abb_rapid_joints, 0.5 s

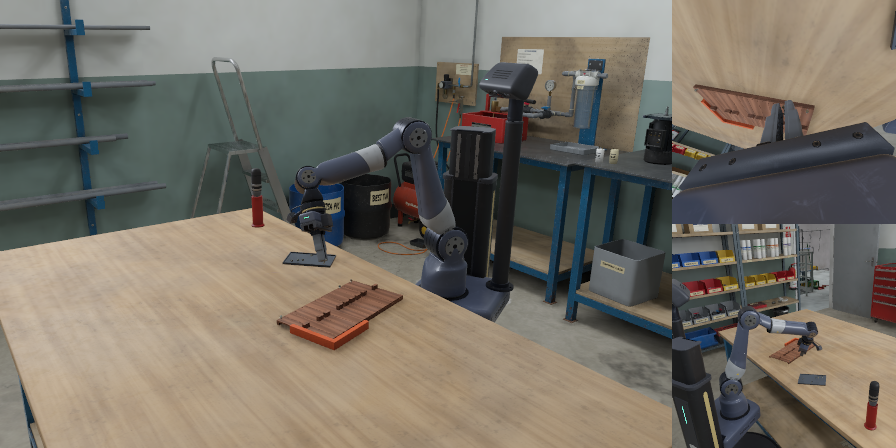R joints 44 26 78 31 80 31, 458 -225 77, 32 40 -86, -92 -7 -38, 6. Torso joints 247. Base. Camera 1806 550 660, -84 -46 -30, -48 88 0
MoveAbsJ [43.9,26.1,78.4,31.1,79.9,30.7], vmax, fine, tool0;
g_MoveTo 6.3;
Set_torso [247.5];
Set_base [0.0,0.0,0.0];

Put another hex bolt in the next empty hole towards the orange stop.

MoveAbsJ [37.9,43.0,62.2,36.2,97.1,59.1], vmax, fine, tool0;
g_MoveTo 5.7;
